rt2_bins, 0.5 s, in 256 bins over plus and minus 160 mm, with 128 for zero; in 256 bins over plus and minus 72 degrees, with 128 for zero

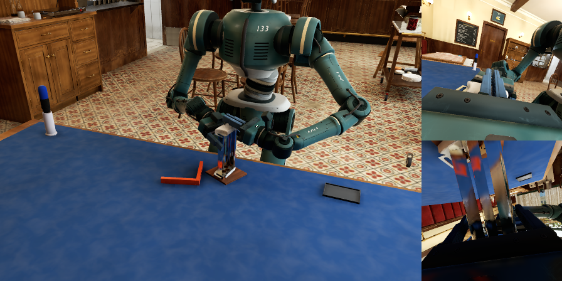R 417 74 135, 38 86 -34, -92 40 0, 100. L 408 50 214, -14 -96 23, -99 14 0, 5. Base. Camera 1423 457 670, -81 -37 -44, -42 91 1

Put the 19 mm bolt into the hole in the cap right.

0 128 128 128 128 128 128 24 128 128 126 128 128 128 255 128 128 128
